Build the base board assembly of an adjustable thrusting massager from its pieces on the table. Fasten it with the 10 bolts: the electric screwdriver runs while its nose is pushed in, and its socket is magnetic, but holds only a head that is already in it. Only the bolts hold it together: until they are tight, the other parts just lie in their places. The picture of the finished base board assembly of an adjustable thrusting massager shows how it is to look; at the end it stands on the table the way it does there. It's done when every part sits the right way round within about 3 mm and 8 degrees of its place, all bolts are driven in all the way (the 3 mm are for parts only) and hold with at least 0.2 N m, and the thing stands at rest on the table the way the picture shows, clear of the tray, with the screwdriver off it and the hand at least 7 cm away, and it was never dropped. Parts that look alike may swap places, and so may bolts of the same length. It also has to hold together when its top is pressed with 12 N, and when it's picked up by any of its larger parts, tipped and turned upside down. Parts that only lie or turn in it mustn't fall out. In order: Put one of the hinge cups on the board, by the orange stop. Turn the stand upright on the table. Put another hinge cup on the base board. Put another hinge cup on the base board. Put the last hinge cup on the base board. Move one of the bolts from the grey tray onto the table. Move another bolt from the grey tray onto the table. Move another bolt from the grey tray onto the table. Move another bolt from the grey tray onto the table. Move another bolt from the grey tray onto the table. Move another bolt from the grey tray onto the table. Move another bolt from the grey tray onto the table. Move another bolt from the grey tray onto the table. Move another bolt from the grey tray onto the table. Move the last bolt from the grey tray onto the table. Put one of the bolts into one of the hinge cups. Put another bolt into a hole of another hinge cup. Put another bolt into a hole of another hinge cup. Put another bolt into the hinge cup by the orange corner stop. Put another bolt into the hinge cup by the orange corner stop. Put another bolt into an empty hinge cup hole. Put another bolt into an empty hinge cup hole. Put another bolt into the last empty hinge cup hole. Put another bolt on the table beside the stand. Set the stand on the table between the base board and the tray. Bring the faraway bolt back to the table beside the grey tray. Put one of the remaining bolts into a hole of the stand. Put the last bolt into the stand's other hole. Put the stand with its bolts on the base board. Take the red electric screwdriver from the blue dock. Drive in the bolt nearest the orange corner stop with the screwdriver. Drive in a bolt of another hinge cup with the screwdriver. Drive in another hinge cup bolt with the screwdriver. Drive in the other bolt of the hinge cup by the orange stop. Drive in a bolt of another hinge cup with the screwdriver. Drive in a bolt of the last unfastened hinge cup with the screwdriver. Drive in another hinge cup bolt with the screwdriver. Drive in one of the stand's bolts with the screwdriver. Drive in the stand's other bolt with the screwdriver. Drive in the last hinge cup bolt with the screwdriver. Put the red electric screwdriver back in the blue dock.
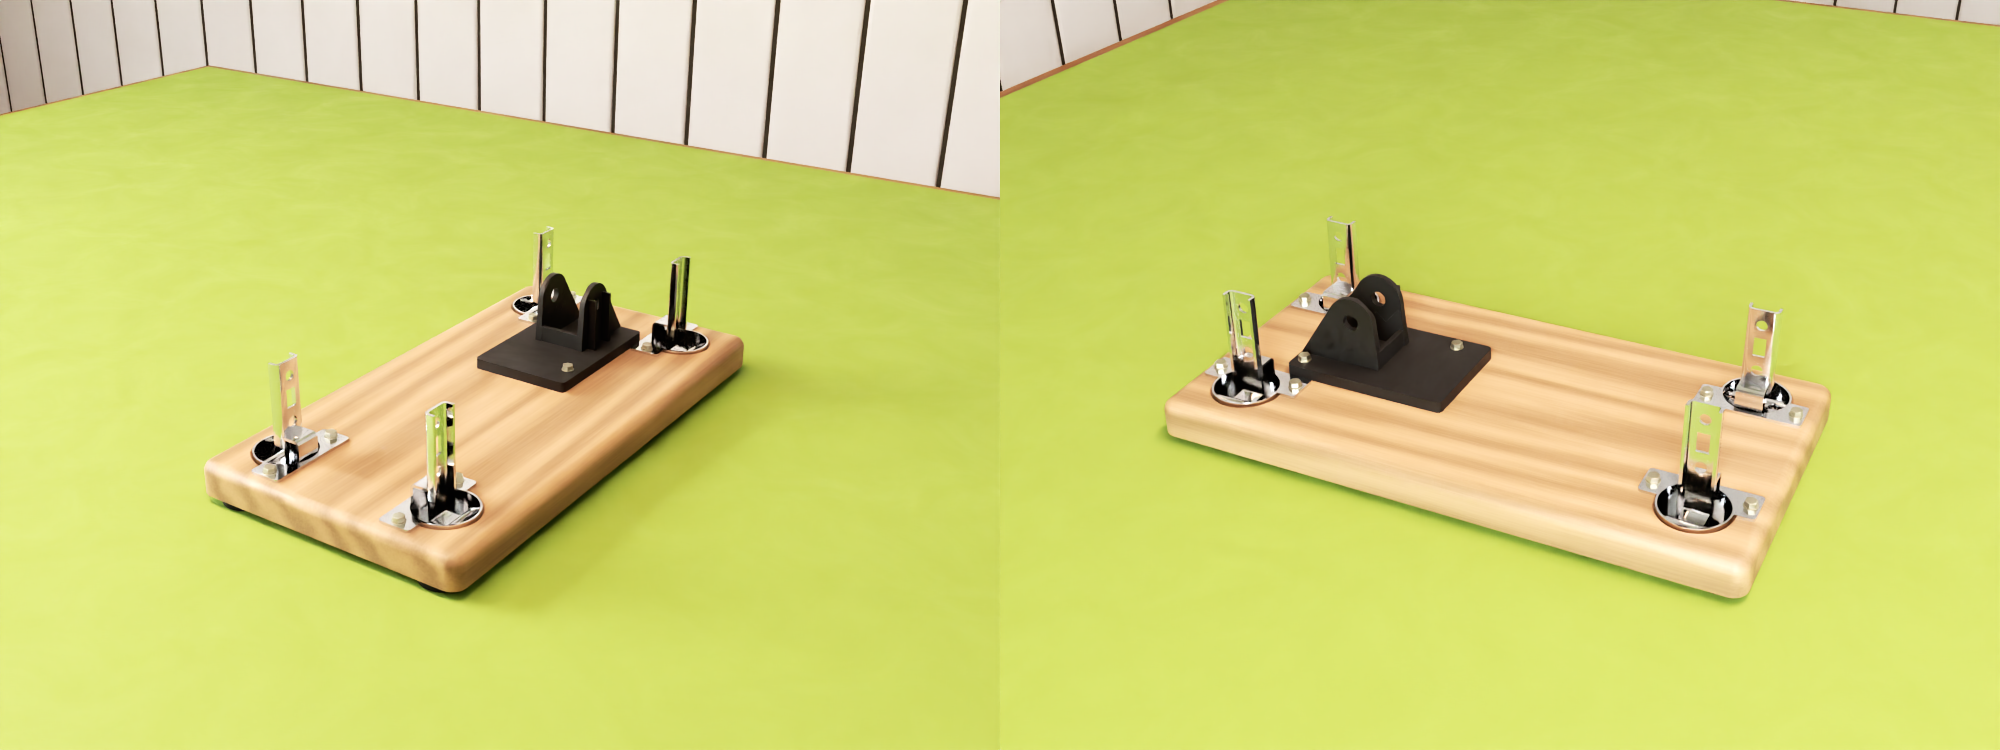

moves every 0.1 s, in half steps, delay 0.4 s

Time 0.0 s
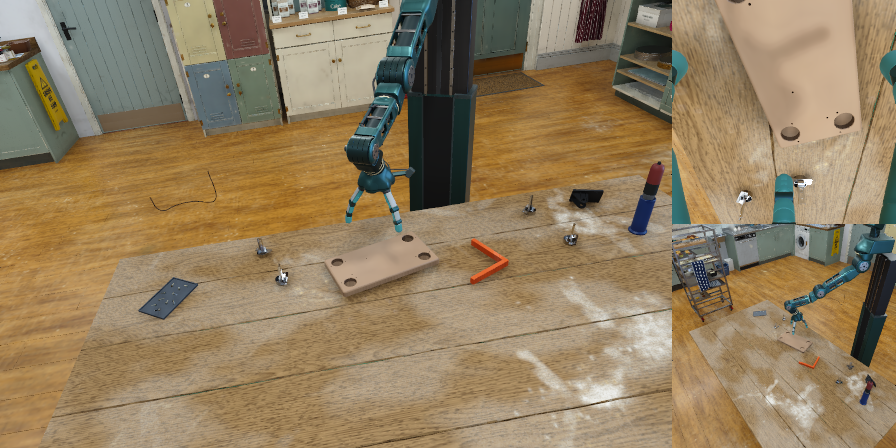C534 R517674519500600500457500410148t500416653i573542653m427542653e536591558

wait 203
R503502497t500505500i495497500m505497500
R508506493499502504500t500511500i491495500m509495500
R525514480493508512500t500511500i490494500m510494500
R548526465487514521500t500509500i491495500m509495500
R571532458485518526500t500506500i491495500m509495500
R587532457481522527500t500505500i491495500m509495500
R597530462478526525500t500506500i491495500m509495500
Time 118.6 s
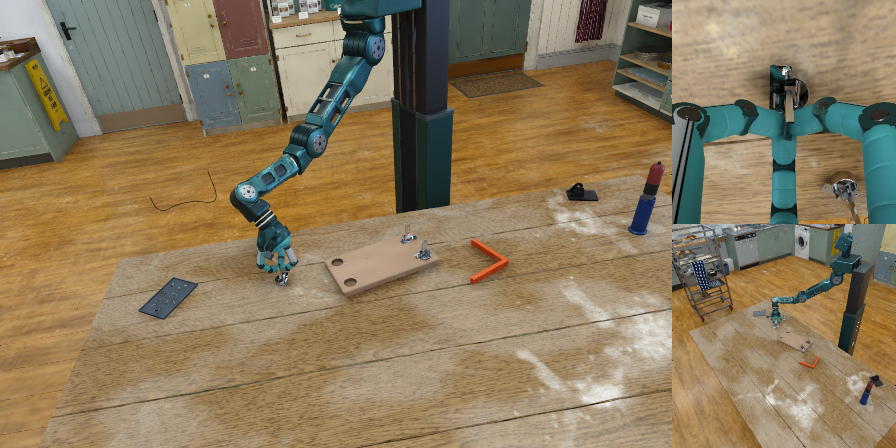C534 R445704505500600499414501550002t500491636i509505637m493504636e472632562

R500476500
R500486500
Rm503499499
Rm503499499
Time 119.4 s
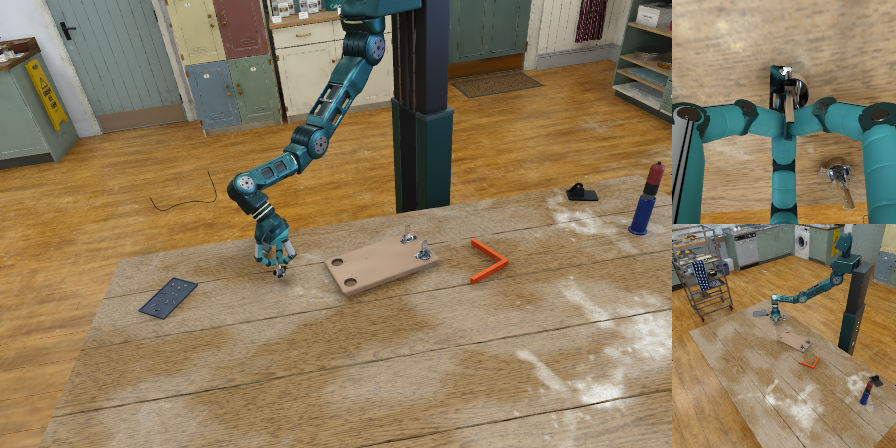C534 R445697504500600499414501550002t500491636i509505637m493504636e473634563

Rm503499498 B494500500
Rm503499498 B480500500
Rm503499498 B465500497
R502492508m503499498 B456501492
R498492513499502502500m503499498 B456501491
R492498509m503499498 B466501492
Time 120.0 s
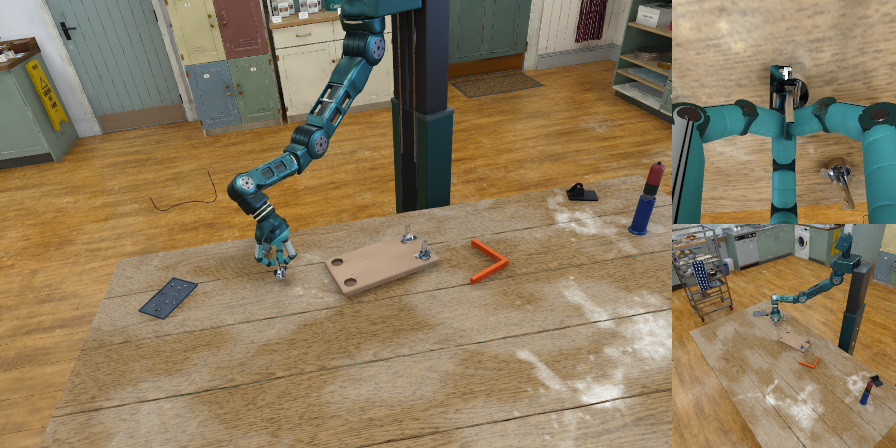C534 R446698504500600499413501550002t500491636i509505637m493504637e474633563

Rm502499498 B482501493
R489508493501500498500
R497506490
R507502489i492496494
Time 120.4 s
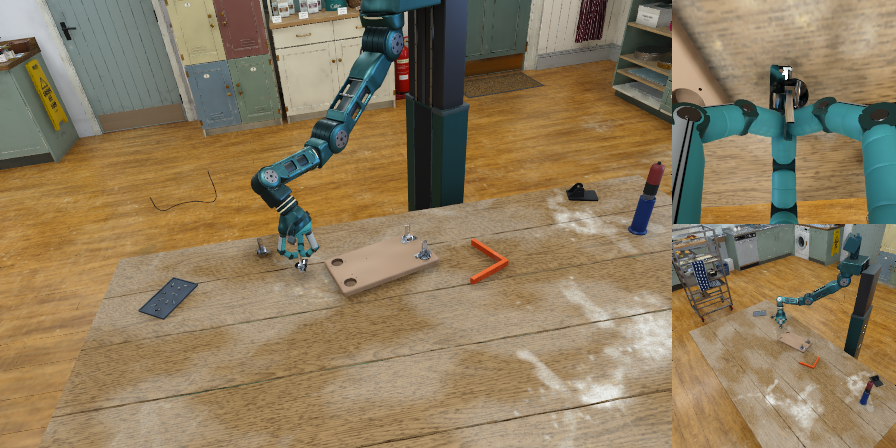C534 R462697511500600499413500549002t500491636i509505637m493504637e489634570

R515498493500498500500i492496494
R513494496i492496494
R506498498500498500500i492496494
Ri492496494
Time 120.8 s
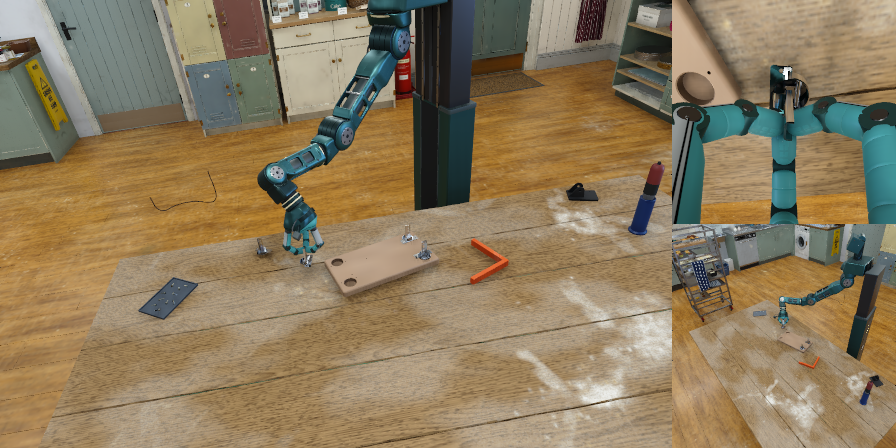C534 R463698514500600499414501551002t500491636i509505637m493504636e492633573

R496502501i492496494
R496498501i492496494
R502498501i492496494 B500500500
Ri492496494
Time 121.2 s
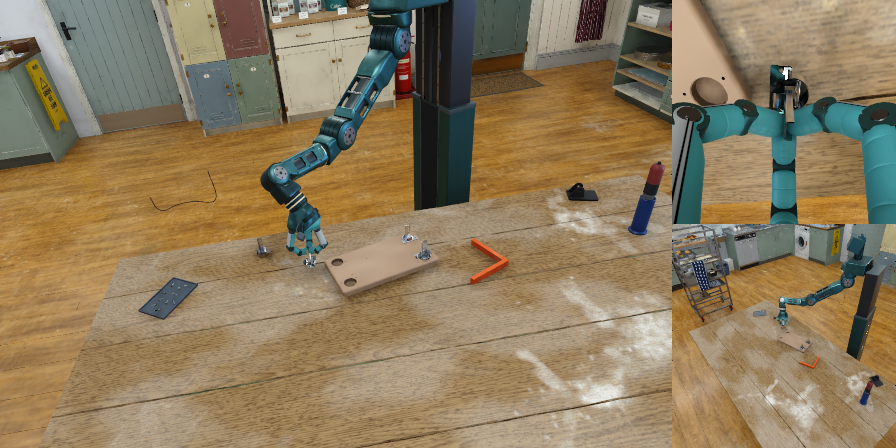C534 R466697513500600499413501550002t500491636i509505637m493504636e493633572

Ri492496494
Ri492496494
R500498500i492496494
R500494500500502500500i492496494
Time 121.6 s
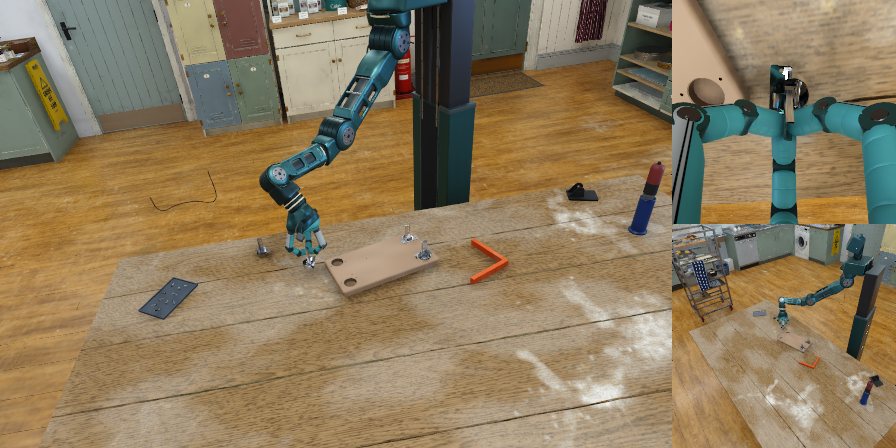C534 R466697513500600499413501550002t500491636i509505637m493504636e493633572

R504488499500506500500i492496494
R508480500500514500500i492496494
R515478502500522500500i492496494
R521478502500530500500i492496494
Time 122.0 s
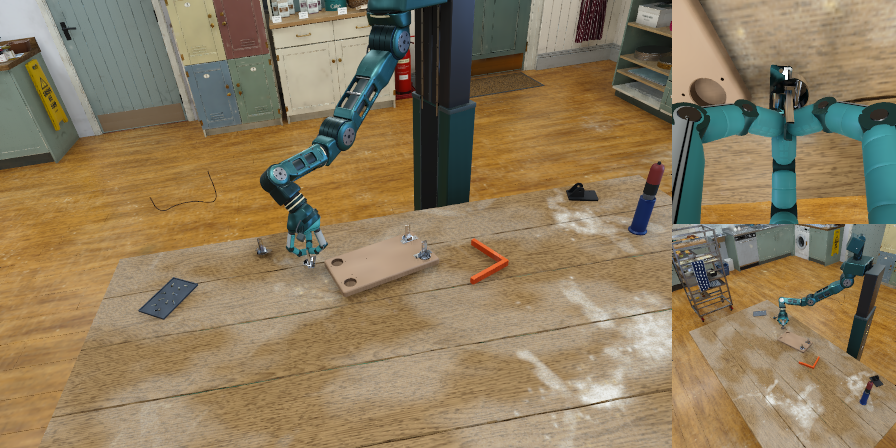C534 R466697513500600499413501550002t500491636i509505637m493504636e493633572

R525480501500540500500i492496494
R529484500500546500500i492496494
R531488499500550500500i492496494
R532490501500554500500i492496494
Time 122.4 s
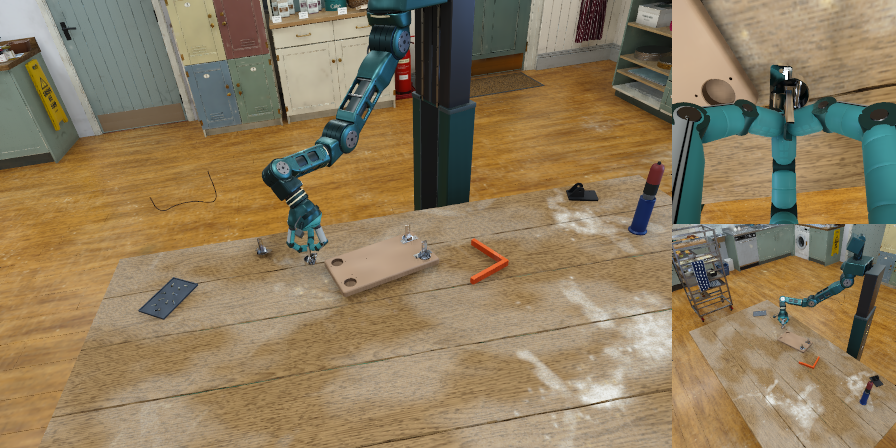C534 R467694513500600499419501558002t500491636i509505637m493504636e496637574

R534494500502556499500i492496494
R535496500502558501500i492496494
R535500500501558502500i492496494
R534506502500556500500i492496494
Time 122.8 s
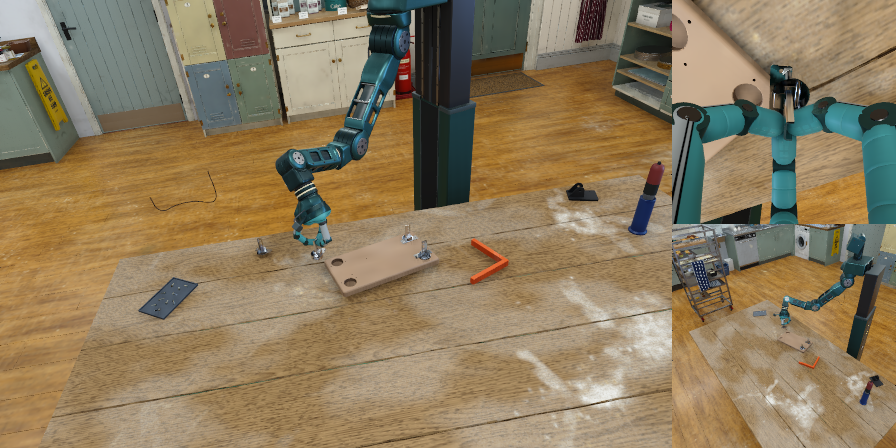C534 R474690513500600499442501582002t500491636i509505637m493504636e503646578

R530512501500548500500i492496494
R525518499500538500500i492496494
R516522497500524500500i492496494
R508522498501510502500i492496494
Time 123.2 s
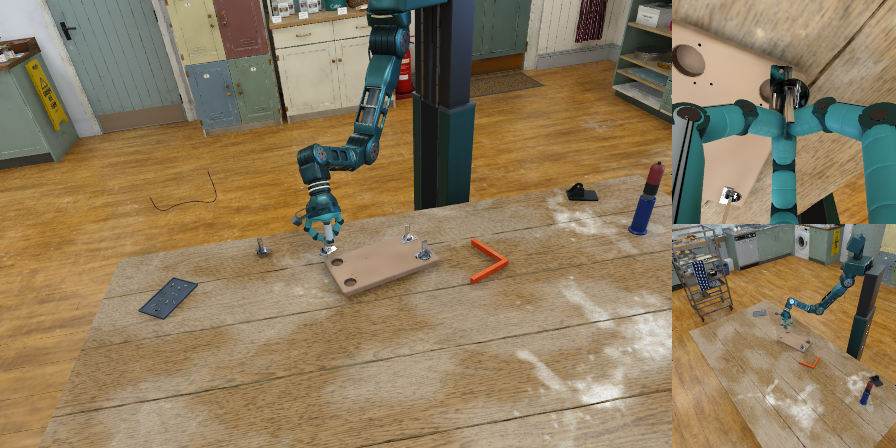C534 R481689513499600500482500598002t500491636i509505637m493504636e512653582

R502516499i492496494
R499512502500500500500i492496494
R499506502i492496494
Ri492496494
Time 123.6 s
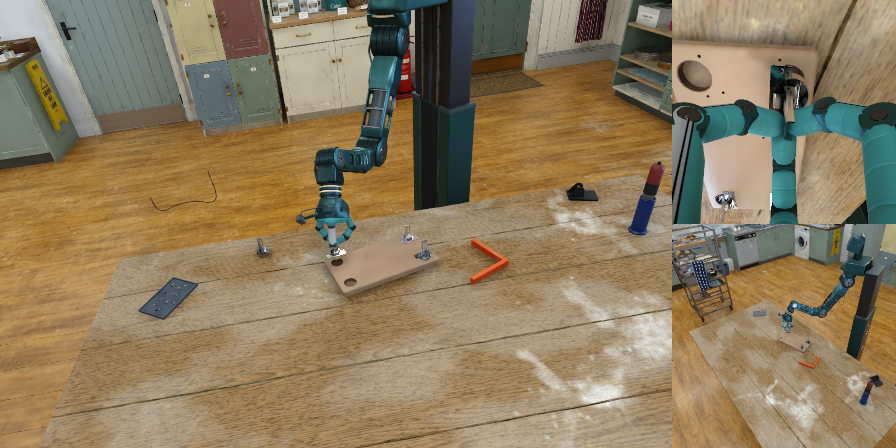C534 R486693513500600500511500599002t500491636i509505637m493504636e518657585

R500500500i492496494
Ri492496494
Ri492496494
Ri492496494
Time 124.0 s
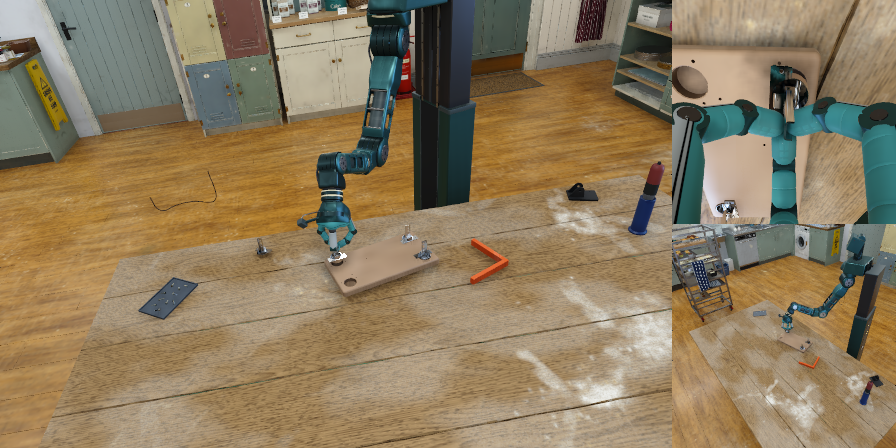C534 R486695513499600500512500599002t500491636i509505637m493504636e518657586

Ri492496494
Ri492496493
Rt500505496i492496493
Ri492497494
Ri492497494
Ri492497494
Ri492497494
Ri492497494
Ri492497494
Ri492497494
Ri492497494
Ri492497494
Ri492497494
Ri492497494
Ri492497494
Ri492497494
Ri492497494
Ri492497494
Ri492497494
Ri492497494
Ri492497494
Ri492497494
Ri492497494
Ri492497494
R501502498505498503500i492497494
R503504495512494505500i492497494
R503506495516492506500i492497494
R503504495517492507500i492497494
R503504495517492507500i492497494
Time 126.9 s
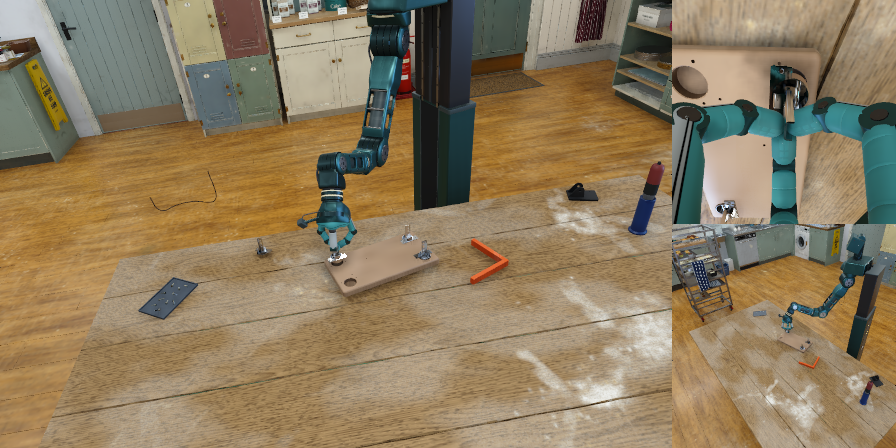C534 R486696513499600500512500599002t500491636i509505636m493504636e518657586

R503504495514492506500i492497494
R503506497509496503500i492497494
R502504499i492497494
R500504500i492497494
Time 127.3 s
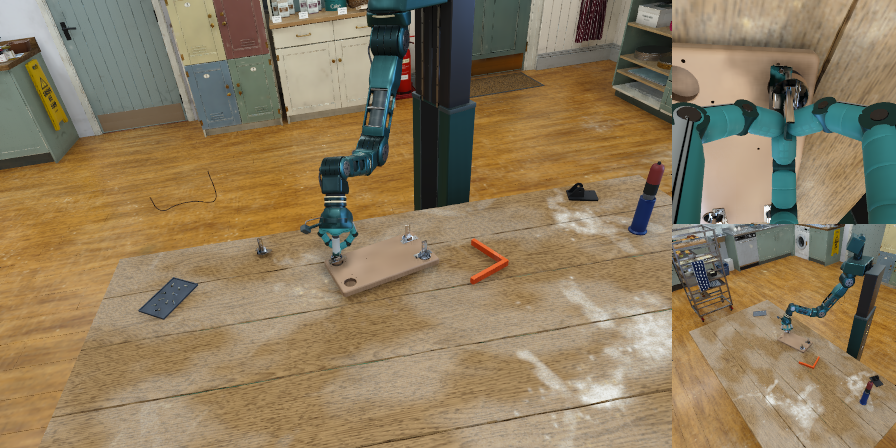C534 R487697512494599512507488599002t500491636i509505636m493504636e518655581

Ri492497494
R501502498i492497494
Ri492497494
R501500496i492497494
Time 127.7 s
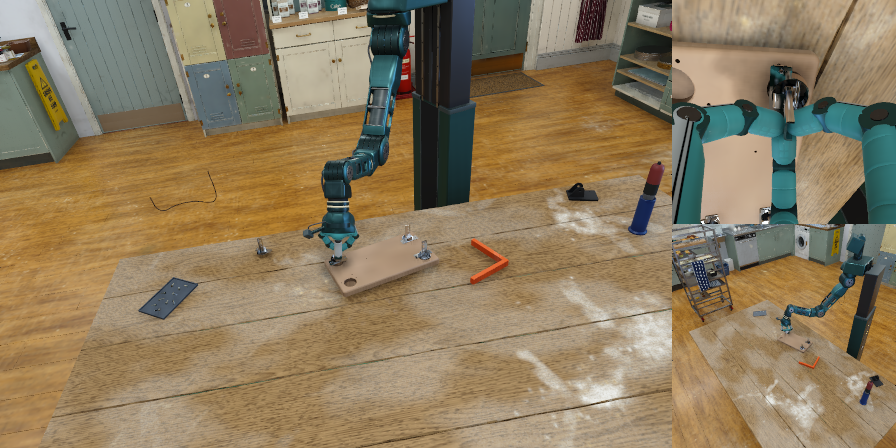C534 R487698511491598518504482598002t500491636i509505636m493504636e519652578

R501500496i492497494
R502500499496500499500i492497494
R499500502491500497500i492497494
R497500505488500495500i492497494
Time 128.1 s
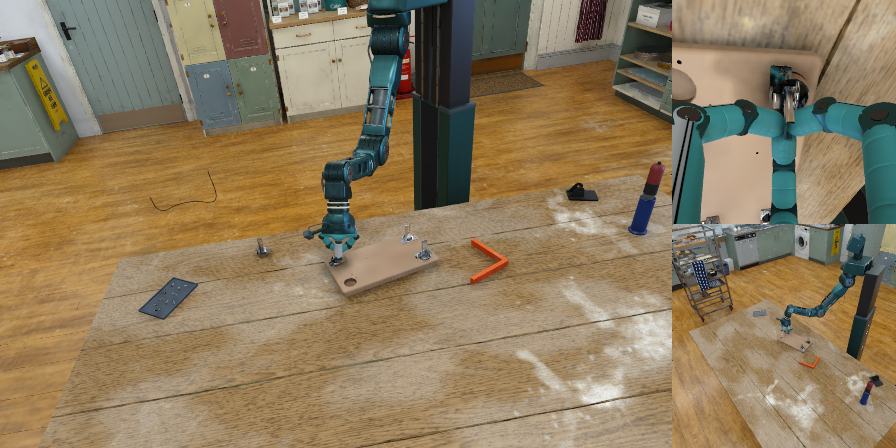C534 R487698511491598518504483598002t500491636i509505636m493504636e519652578

R498500507488500495500i492497494
R498502507488498493500i492497494
R498504507488500493500i492497494
R496504507488500495500i492497494
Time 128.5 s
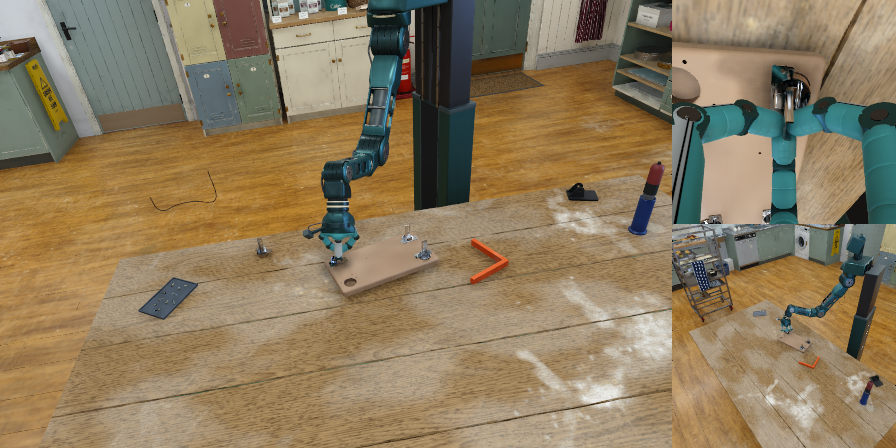C534 R487698511493599513504487599002t500491636i509505636m493504636e519653579

R498504507489500497500i492497494
R497504505493500498500i492497494
R499506502i492497494
R500508500i492497494
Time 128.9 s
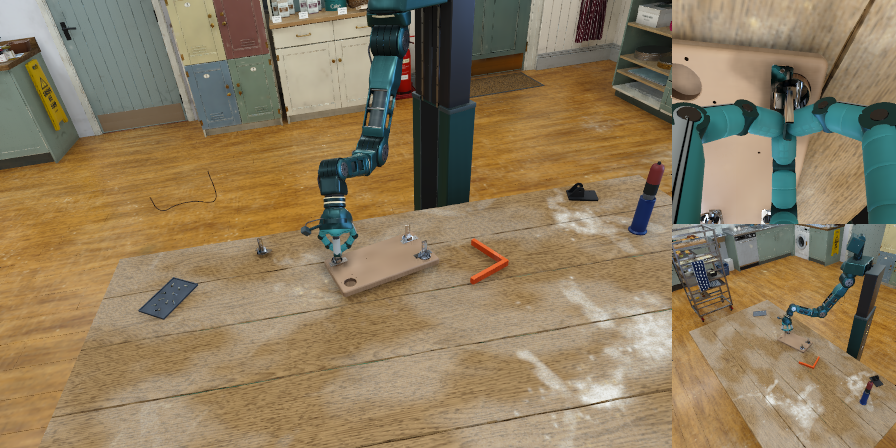C534 R487699512497600504504496600002t500491636i509505636m493504636e518656584

R500508500i492497494
Ri492497494
Ri492497494
Ri492497494
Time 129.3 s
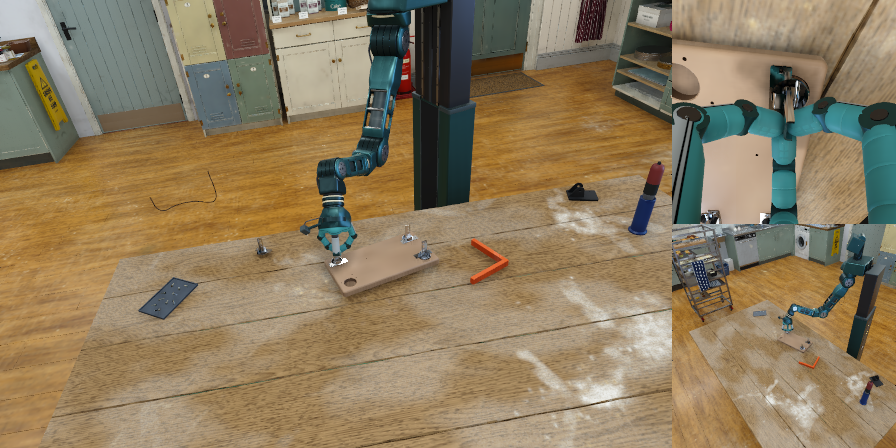C534 R487700513498600500503500600002t500491636i509505636m493504636e519658587

Ri492497494
Ri492497494
Ri492497494
Ri492497494
Ri492497494
Ri492497494
Ri492497494
Ri492497494
Ri492497494
Ri492497494
Ri492497494
Ri492497494
R500502500t500504497i493497495m502499499
Rt500502499i497499498m501500500
Rt500499500i501500500m499500500
Ri501501500m499501500
Rt500497500i502501500m498501500
Rt500497500i502501500m498501500
Rt500495500i505503500m495503500
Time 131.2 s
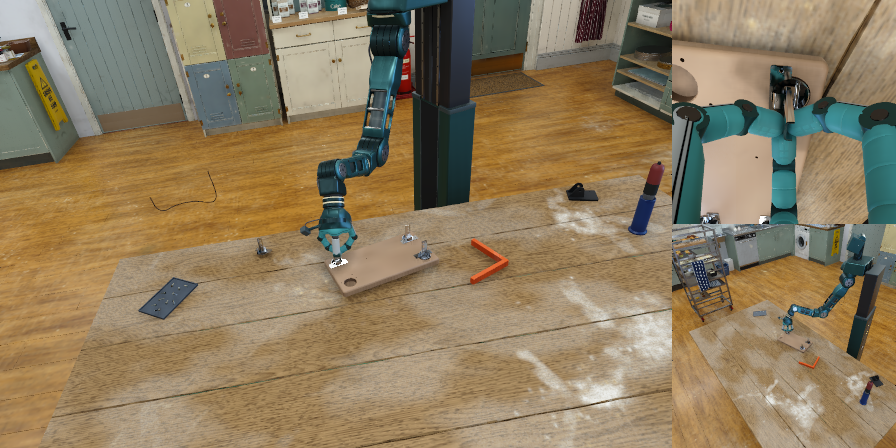C534 R487701513498600500503500600002t500491636i509505636m493504636e519658587

Rt500496500m495503500
Rt500497500
Ri500500501
Ri499499500
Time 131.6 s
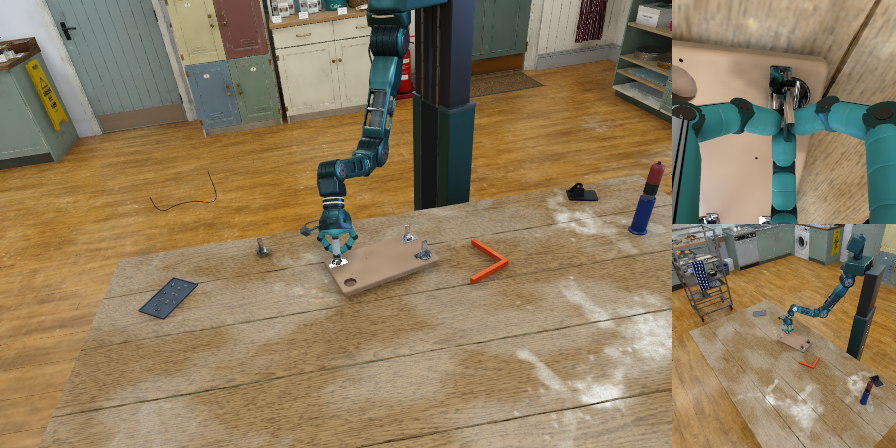C534 R487701513498600500503500600007t500488636i511506636m491505636e519658587

hold
hold
hold
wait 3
R500494500t500496500i503502500m497502500
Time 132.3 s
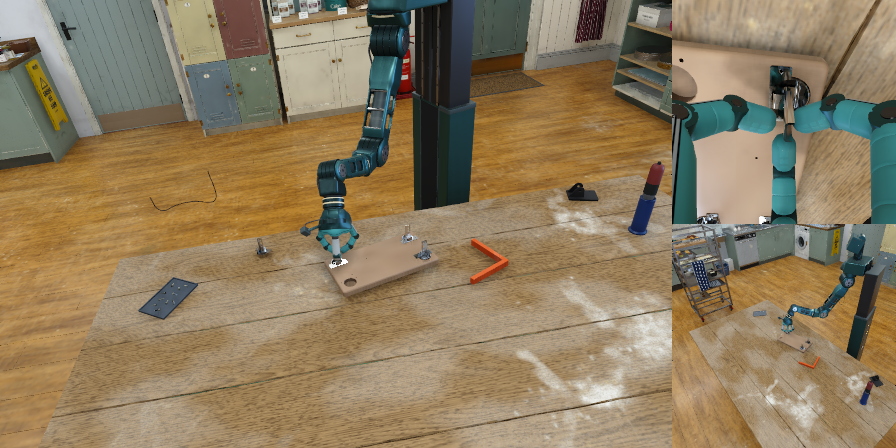C534 R487701513498600500503500600015t500484636i514508636m486508636e519658587

R500484500
R500474500
R500472500
R500478500
R500490500
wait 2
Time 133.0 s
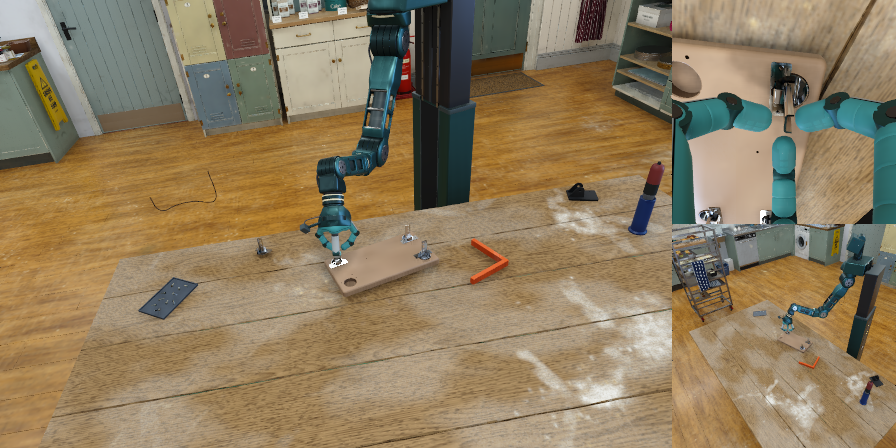C534 R487698513498600500503500600021t500481636i516509636m484509636e518658586

hold
hold
hold
hold
hold
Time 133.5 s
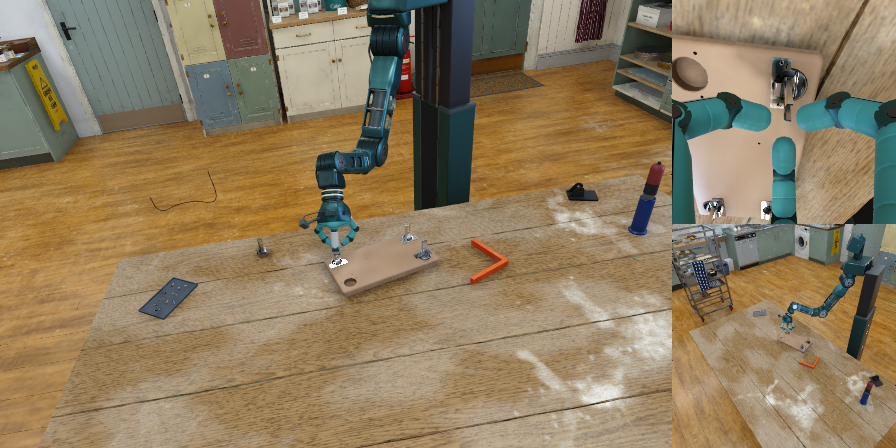C534 R487695513498600500503500600022t500480636i517510636m483510636e518657586

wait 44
R501498502
R499492502
R491488505
R478484509500498500500
R463486515500496500500
R444490521499494498500
R429494528499492498500
R416496534500492500500
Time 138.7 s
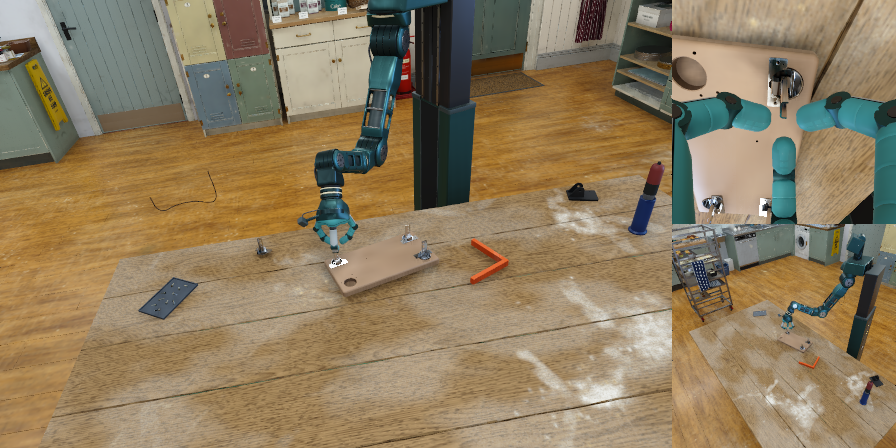C534 R485693513498600500503500600022t500480636i517510636m483510636e517657586

R409498536500492500500
R405498537500490500500
R403500538500490500500
R403502538500492500500
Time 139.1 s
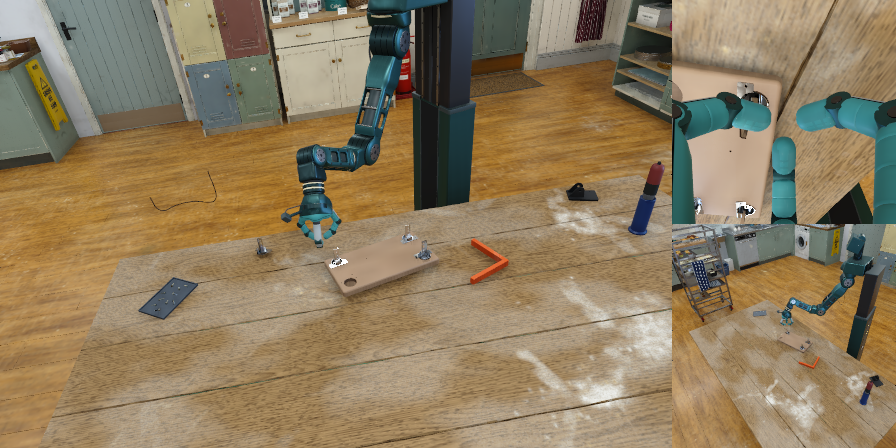C534 R472691519499600500498500600022t500480636i517510636m483510636e511655586

R405502539500492500500
R405502539500490500500
R409504538500490500500
R418506533500492500500
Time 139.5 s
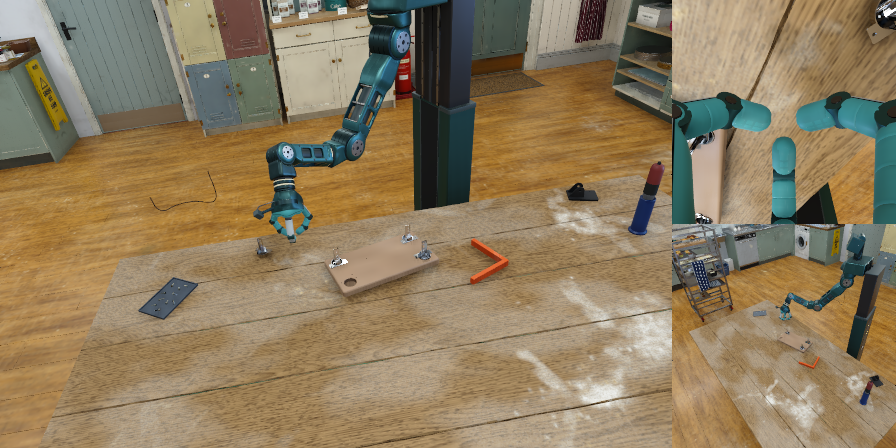C534 R451691527499600500491500600022t500480636i517510636m483510636e499650587

R434508524500494500500
R461514516501496502500
R484516509
R497512503
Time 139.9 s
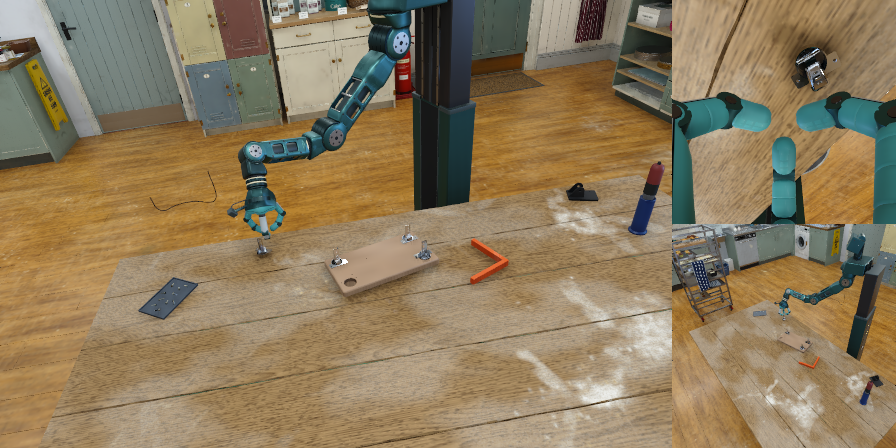C534 R431692535500600500484500599022t500480636i517510636m483510636e485640589

R498506501
hold
R500502500
hold
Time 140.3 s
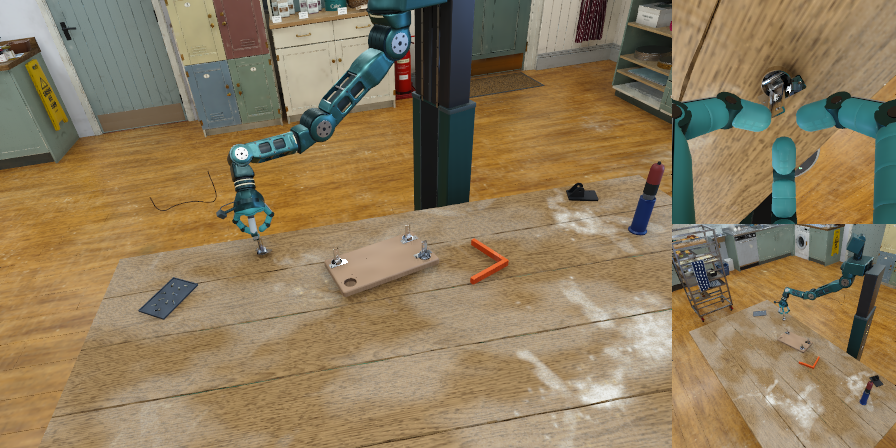C534 R424695538500600500482500598022t500480636i517510636m483510636e478632589

hold
hold
hold
hold
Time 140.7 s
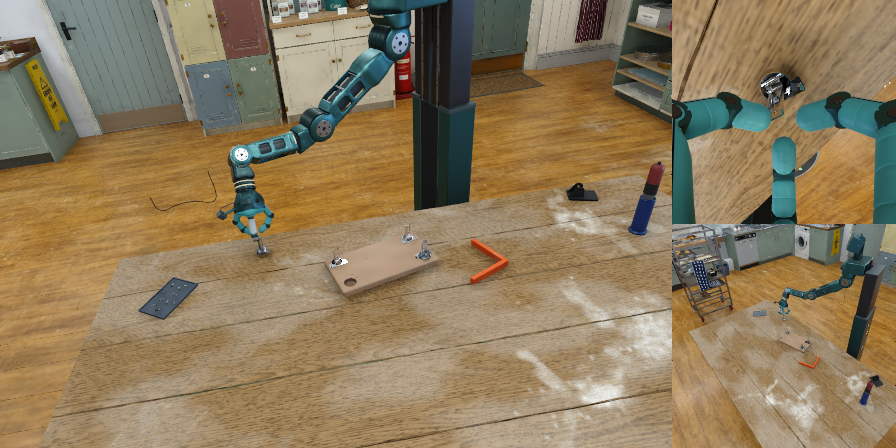C534 R424696538499600500482500598022t500480636i517510636m483510636e477631589

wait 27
R500508500
R502514499
R502516499
R502518499501500498500
R500520500
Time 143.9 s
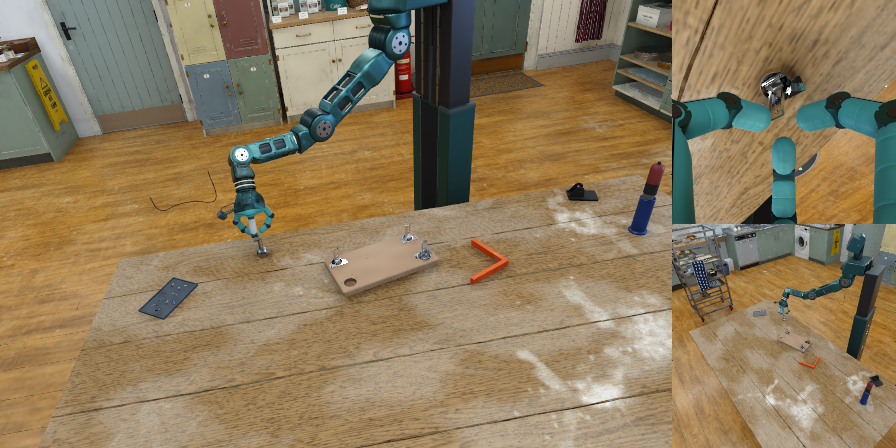C534 R424696538499600500482500598022t500480636i517510636m483510636e477632589

R498522501
R499520502
R501512502
R500504500
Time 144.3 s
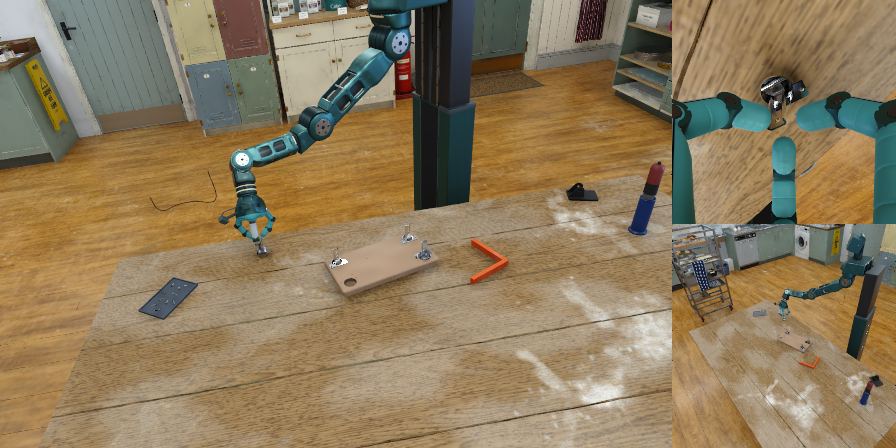C534 R424700538500600501482499598022t500480636i517510636m483510636e477630588

hold
hold
hold
hold
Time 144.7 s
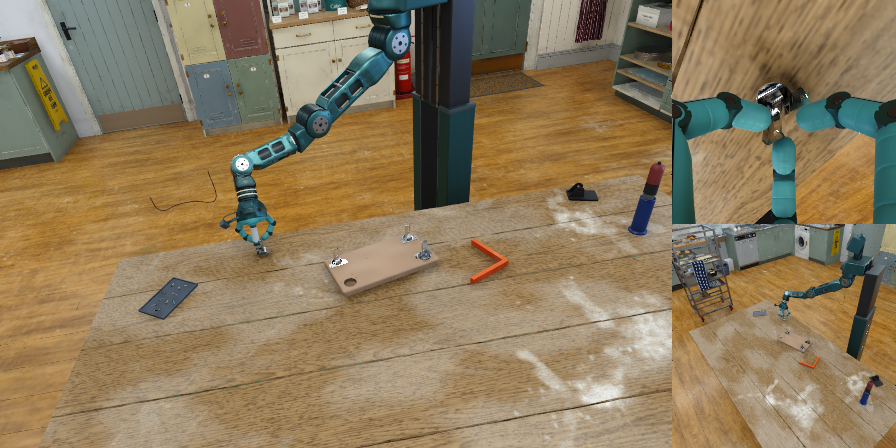C534 R424704539500600501482499598022t500480636i517510636m483510636e475628588

hold
Rt500505500i496498500m504498500
hold
Rt500505500i496497500m504497500
Rt500504500i496497500m504497500
Rt500504500i496497500m504497500
Rt500504500i496497500m504497500
Rt500504500i495497500m505497500
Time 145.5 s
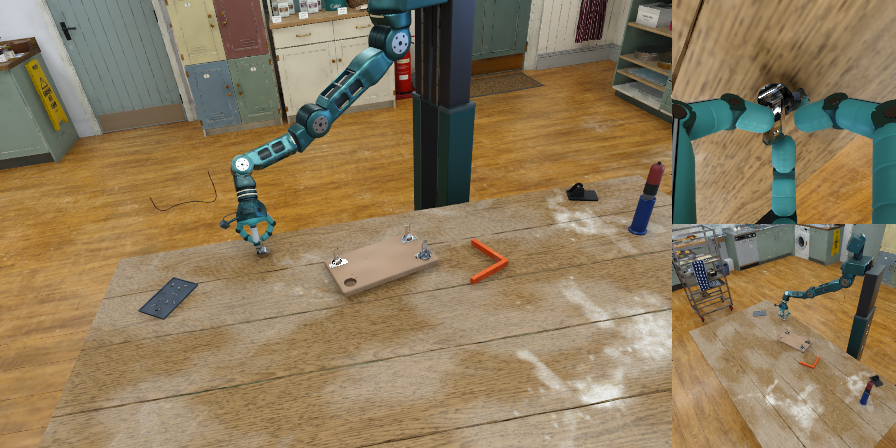C534 R424703538500600501482499598016t500484636i514508637m486508637e475627588

Rt500504500i495497500m505497500
Rt500499500i498499500m500500499
Rt500502498i498499497m503498497
R500502500t500504496i495497494m506497494
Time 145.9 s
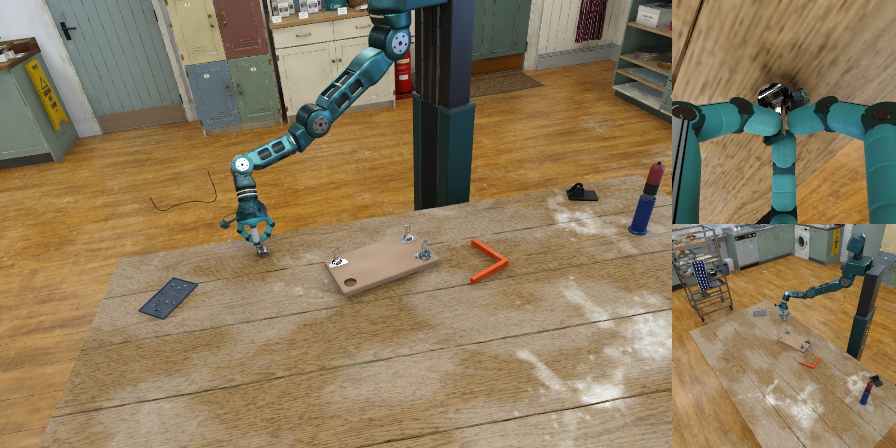C534 R424703538500600501482499598006t500489636i510506637m490505637e475627588

Ri495497496
Ri496498497m505497496
hold
hold
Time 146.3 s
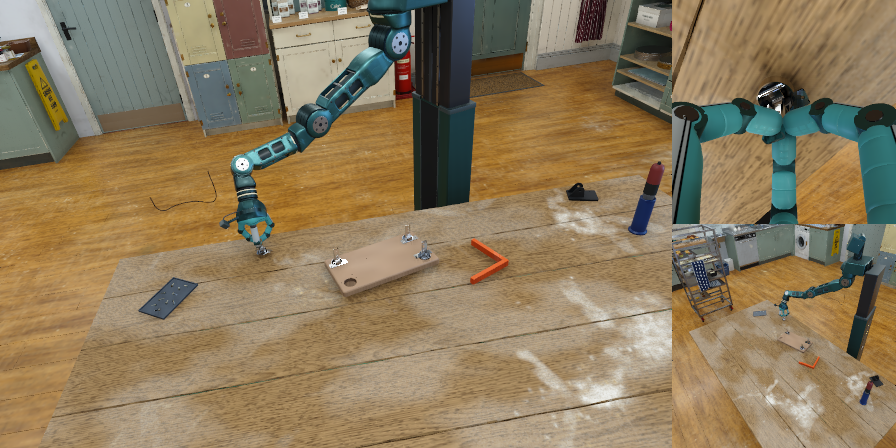C534 R424703538500600501482499598003t500489637i507504637m492505637e475627588

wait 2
R500496500m505496496
R500488500
R503480495500498500500m505496496
R509472489500496500500m505496496
